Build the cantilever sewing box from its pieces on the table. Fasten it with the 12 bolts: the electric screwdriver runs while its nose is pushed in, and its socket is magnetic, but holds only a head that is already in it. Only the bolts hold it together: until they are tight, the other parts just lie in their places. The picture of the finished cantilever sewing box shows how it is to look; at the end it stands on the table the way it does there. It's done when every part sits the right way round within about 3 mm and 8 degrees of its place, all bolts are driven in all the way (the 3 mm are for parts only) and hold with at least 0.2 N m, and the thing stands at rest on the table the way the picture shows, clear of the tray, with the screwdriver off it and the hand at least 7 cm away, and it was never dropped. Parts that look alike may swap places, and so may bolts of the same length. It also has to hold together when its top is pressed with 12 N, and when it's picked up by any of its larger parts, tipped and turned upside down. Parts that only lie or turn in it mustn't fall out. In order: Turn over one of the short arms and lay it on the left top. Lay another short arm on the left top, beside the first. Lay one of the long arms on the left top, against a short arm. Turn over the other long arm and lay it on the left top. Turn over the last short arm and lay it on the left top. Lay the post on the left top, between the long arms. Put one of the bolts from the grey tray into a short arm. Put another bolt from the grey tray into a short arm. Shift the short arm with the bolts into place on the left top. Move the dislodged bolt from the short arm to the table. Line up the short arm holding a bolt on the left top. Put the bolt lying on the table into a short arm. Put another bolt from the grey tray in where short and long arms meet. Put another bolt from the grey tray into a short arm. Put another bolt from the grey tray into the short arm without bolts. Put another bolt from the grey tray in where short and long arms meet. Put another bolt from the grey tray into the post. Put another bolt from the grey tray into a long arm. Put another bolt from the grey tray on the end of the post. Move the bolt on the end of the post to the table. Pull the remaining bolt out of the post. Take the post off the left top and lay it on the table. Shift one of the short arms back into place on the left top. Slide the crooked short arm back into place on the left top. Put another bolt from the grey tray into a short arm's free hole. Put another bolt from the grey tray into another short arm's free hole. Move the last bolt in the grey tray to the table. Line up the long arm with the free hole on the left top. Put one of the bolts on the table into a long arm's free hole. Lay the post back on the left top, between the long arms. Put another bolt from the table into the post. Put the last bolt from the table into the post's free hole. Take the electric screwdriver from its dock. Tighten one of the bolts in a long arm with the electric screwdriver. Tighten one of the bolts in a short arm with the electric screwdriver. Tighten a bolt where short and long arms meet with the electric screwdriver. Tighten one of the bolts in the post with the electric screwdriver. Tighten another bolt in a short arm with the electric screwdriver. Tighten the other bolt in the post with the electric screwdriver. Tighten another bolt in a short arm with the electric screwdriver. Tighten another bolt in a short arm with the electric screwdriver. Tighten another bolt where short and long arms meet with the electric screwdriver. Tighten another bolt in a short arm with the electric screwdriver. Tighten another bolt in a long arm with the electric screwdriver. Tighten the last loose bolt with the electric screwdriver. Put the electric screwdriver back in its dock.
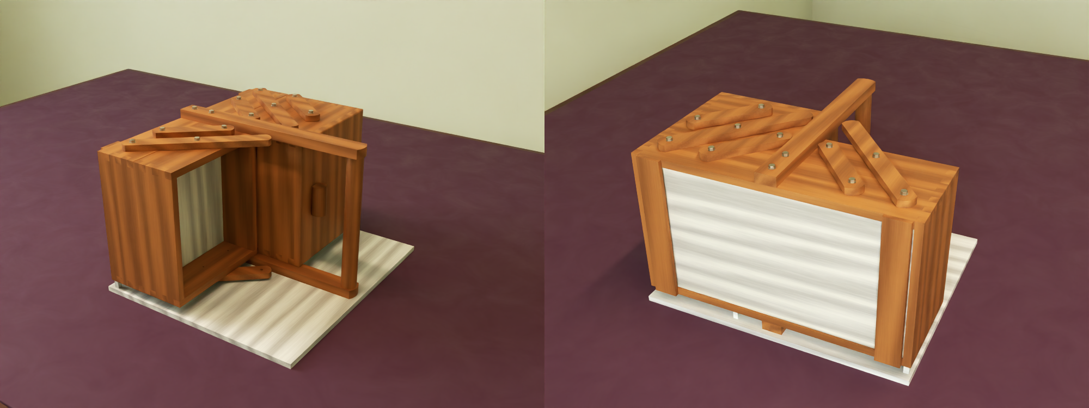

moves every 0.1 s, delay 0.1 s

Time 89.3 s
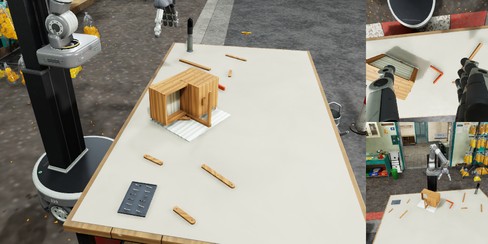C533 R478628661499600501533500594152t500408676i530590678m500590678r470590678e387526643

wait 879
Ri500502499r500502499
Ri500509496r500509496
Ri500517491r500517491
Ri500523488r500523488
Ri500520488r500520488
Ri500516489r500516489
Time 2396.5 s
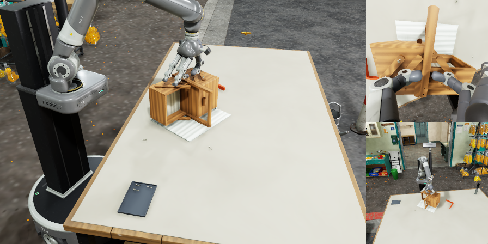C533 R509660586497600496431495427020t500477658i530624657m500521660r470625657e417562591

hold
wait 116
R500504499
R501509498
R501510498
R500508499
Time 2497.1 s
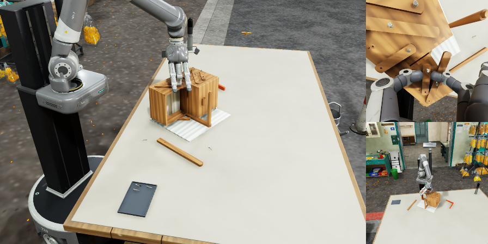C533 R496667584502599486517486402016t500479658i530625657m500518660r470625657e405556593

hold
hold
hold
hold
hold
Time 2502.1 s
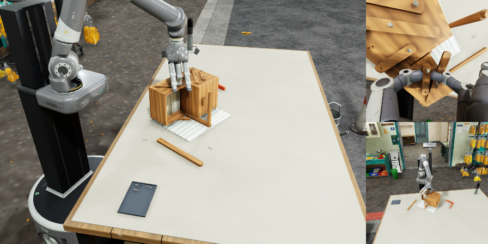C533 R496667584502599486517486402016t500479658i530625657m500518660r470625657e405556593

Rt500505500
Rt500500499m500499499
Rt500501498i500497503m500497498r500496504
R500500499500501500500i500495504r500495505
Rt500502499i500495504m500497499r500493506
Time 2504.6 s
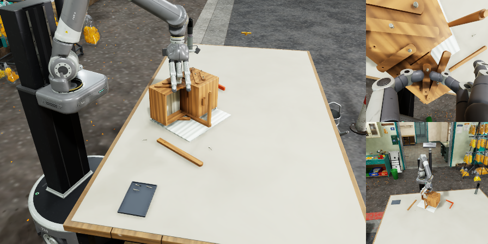C533 R496666584500599485516486402011t500481658i530613666m500515660r470613666e406556593

hold
hold
hold
hold
hold
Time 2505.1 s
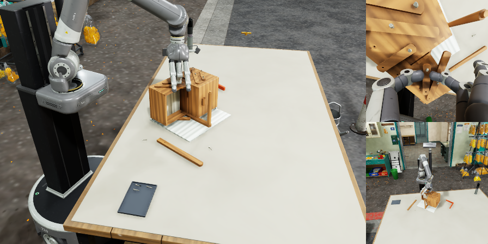C533 R496666584500599485516486402011t500481658i530613666m500515660r470613666e406556592

hold
hold
hold
hold
hold
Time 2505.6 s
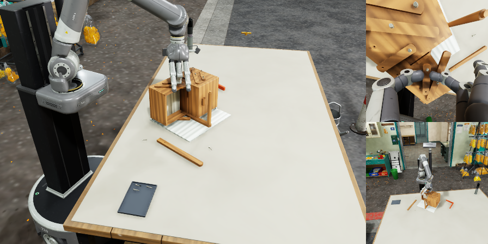C533 R496666584500599485516486402011t500481658i530613666m500515660r470613666e406556592

hold
hold
hold
hold
hold
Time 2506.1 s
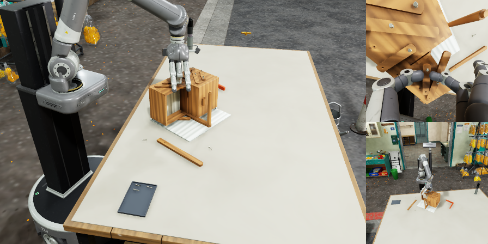C533 R496666584500599485516486402011t500481658i530613666m500515660r470613666e406556592

hold
hold
hold
hold
hold
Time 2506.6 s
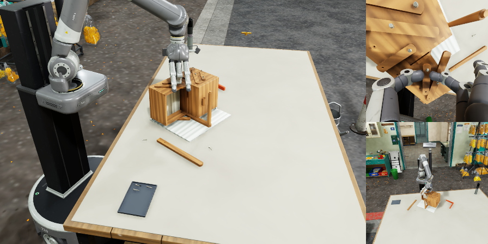C533 R496666584500599485516486402011t500481658i530613666m500515660r470613666e406556592

hold
hold
hold
hold
hold
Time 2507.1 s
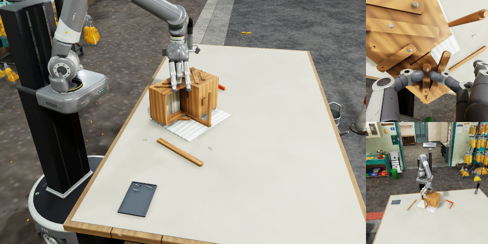C533 R496666584500599485516486402011t500481658i530613666m500515660r470613666e406556592

hold
hold
hold
hold
hold
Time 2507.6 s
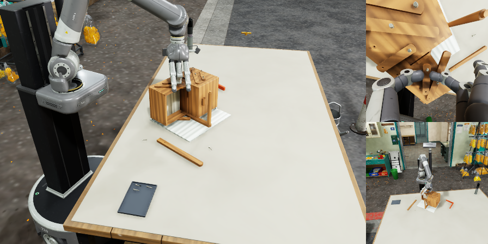C533 R496666584500599485516486402010t500481658i530613666m500515660r470613666e406556592

hold
hold
hold
hold
hold
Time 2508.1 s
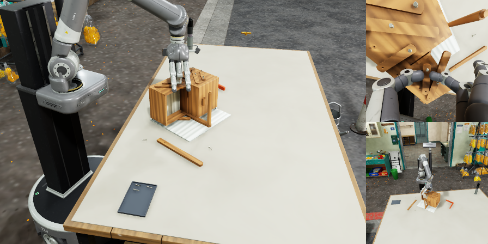C533 R496666584500599485516486402010t500481658i530613666m500515660r470613666e406556592

hold
hold
hold
hold
hold
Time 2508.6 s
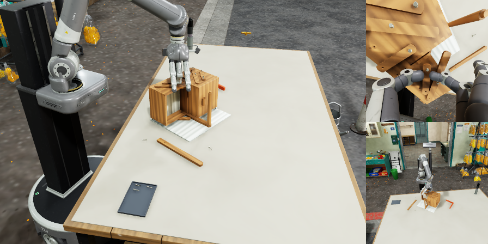C533 R496666584500599485516486402010t500481658i530613666m500515660r470613666e406556592

hold
hold
hold
hold
hold
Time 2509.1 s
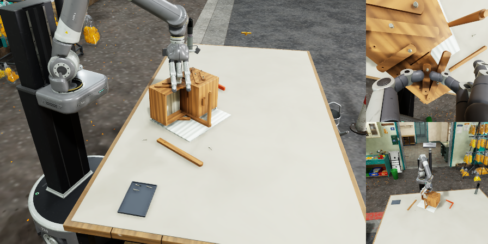C533 R496666584500599485516486402010t500482658i530613666m500515660r470613666e406556592

hold
hold
hold
hold
hold
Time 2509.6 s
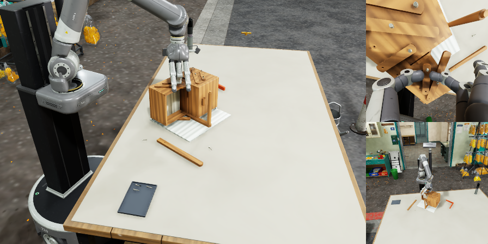C533 R496666584500599485516486402010t500482658i530613666m500515660r470613666e406556592

hold
hold
hold
hold
hold
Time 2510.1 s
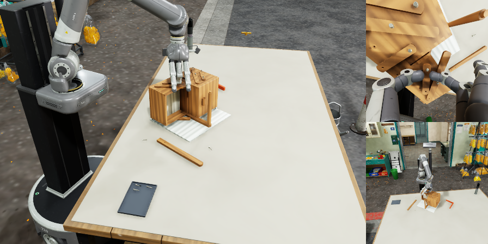C533 R496666584500599485516486402010t500482658i530613666m500515660r470613666e406556592

hold
hold
hold
hold
hold
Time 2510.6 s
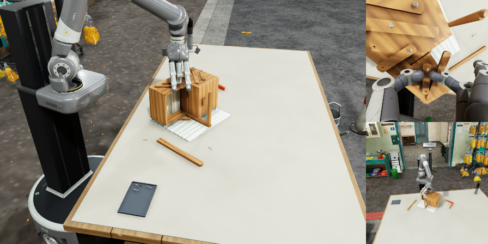C533 R496666584500599485516486402010t500482658i530613666m500515660r470613666e406556592

hold
hold
hold
hold
hold
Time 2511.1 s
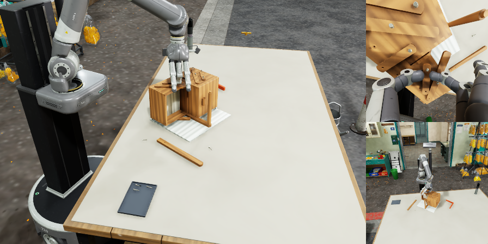C533 R496666584500599485516486402010t500482658i530613666m500515660r470613666e406556592

hold
hold
hold
hold
hold
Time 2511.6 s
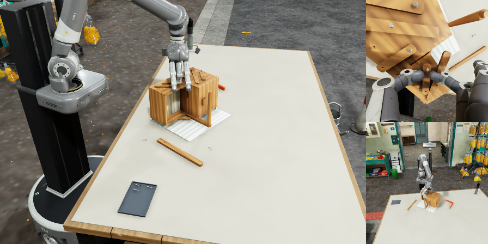C533 R496666584500599485516486402010t500482658i530613666m500515660r470613666e406556592

hold
hold
hold
hold
hold
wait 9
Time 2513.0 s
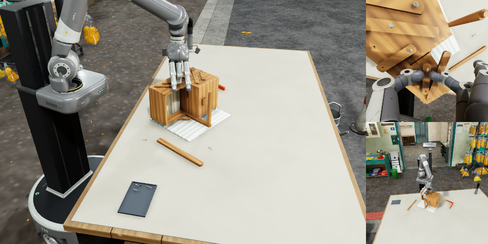C533 R496666584500599485516486402010t500482658i530613666m500515660r470613666e406556592

hold
hold
hold
hold
hold
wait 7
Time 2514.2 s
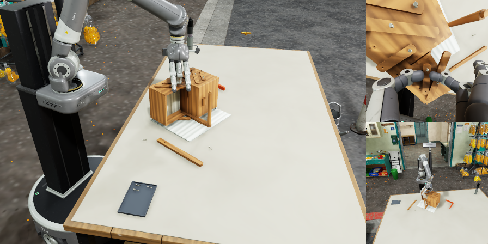C533 R496666584500599485516486402010t500482658i530613666m500515660r470613666e406556592

hold
hold
hold
hold
hold
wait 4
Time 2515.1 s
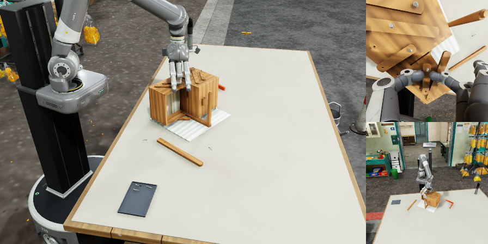C533 R496666584500599485516486402010t500482658i530613666m500515660r470613666e406556592

hold
hold
hold
hold
hold
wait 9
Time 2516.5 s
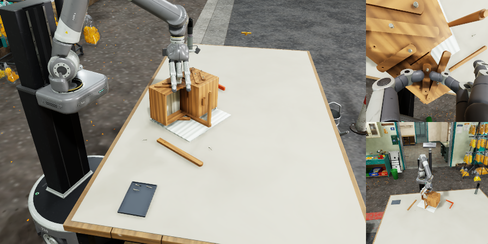C533 R496666584500599485516486402010t500482658i530613666m500515660r470613666e406556592

hold
hold
hold
hold
hold
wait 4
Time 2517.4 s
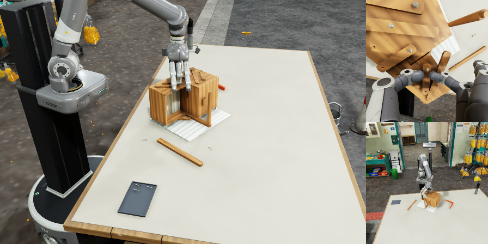C533 R496666584500599485516486402010t500482658i530613666m500515660r470613666e406556592

hold
hold
hold
hold
hold
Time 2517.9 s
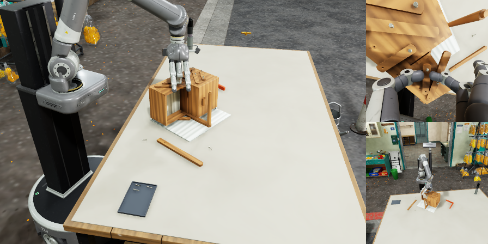C533 R496666584500599485516486402010t500482658i530613666m500515660r470613666e406556592

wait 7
R500500500500501500500
R500500500500502500500
R500500501500503500500
R500500501500505500500
R500500501500506500500
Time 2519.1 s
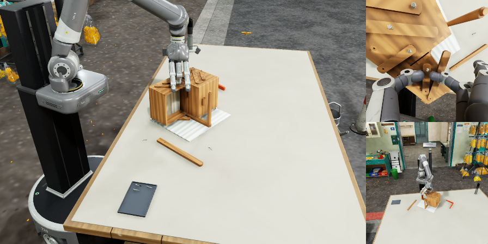C533 R496666584500599485512486402010t500482658i530613666m500515660r470613666e406556592

R499500501500506500500
R499500501500507500500
R500500501500507500500
R501500501500506500500
R500500501500504500500
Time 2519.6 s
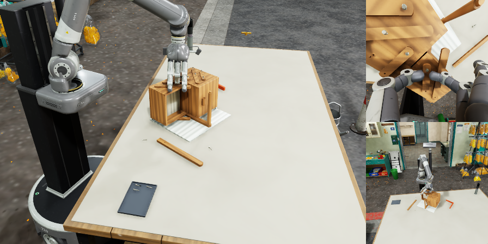C533 R496666585498599485499485401010t500482658i530613666m500515660r470613666e407557592

R500500500500503500500
hold
R500500500500501500500
hold
hold
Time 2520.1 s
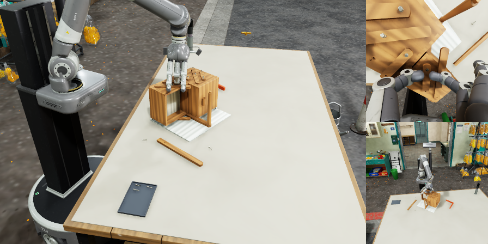C533 R496666585497599486495485401010t500482658i530613666m500515660r470613666e408557593

hold
hold
hold
hold
hold
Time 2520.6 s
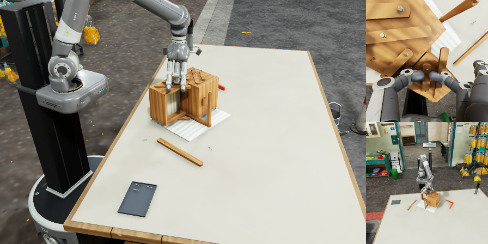C533 R496666585497599486495485401010t500482658i530613666m500515660r470613666e408557593

hold
hold
hold
hold
hold
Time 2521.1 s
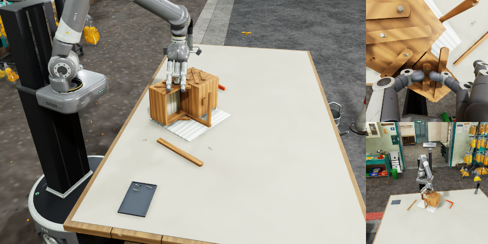C533 R496666585497599486495485401010t500482658i530613666m500515660r470613666e408557593

hold
hold
hold
hold
hold
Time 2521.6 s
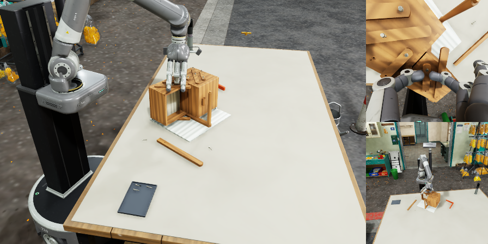C533 R496666585497599486495485401010t500482658i530613666m500515660r470613666e408557593

hold
hold
hold
hold
hold
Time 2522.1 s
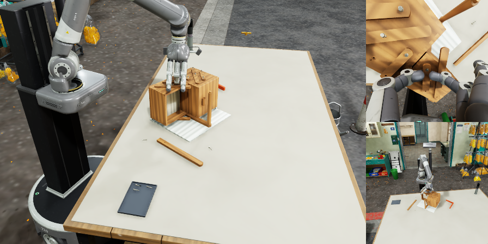C533 R496666585497599486495485401010t500482658i530613666m500515660r470613666e408557593

hold
hold
hold
hold
hold
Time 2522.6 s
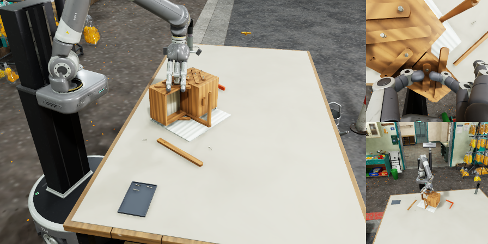C533 R496666585497599486495485401010t500482658i530613666m500515660r470613666e408557593

hold
hold
hold
hold
hold
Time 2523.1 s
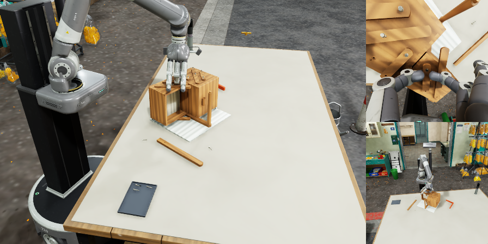C533 R496666585497599486495485401010t500482658i530613666m500515660r470613666e408557593

hold
hold
hold
hold
hold
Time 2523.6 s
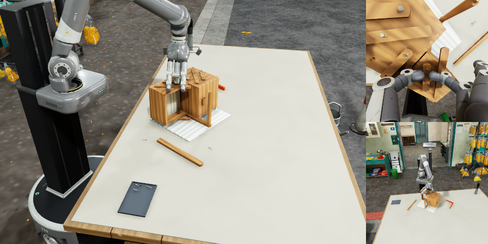C533 R496666585497599486495485401010t500482658i530613666m500515660r470613666e408557593

hold
hold
hold
hold
hold
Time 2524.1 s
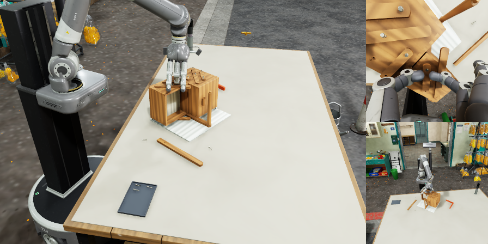C533 R496666585497599486495485401010t500482658i530613666m500515660r470613666e408557593

hold
hold
hold
hold
hold
